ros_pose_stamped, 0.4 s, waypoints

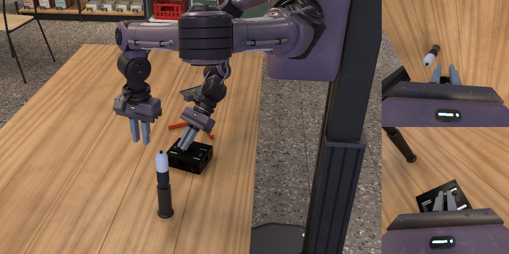R 386 26 69, 42 54 -73, 79 -61 0, 8. L 448 268 253, 0 0 -100, 96 -28 0, 20. Base. Camera 144 1197 896, 15 -83 -53, -99 -17 -3
right_pose: {position: {x: 0.3858, y: 0.0258, z: 0.0694}, orientation: {x: -0.834, y: -0.410, z: -0.332, w: 0.163}}
right_gripper: {position: 0.0083}
left_pose: {position: {x: 0.4483, y: 0.2682, z: 0.2526}, orientation: {x: 0.800, y: 0.600, z: 0.000, w: 0.002}}
left_gripper: {position: 0.0196}
base: {forward: 0.0000, left: 0.0000, turn_left: 0.000}

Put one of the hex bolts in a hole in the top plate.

right_pose: {position: {x: 0.3849, y: 0.0257, z: 0.0680}, orientation: {x: -0.805, y: -0.396, z: -0.396, w: 0.196}}
right_gripper: {position: 0.0004}
left_pose: {position: {x: 0.4486, y: 0.2686, z: 0.2521}, orientation: {x: 0.800, y: 0.600, z: 0.000, w: 0.002}}
base: {forward: 0.0001, left: 0.0000, turn_left: 0.000}
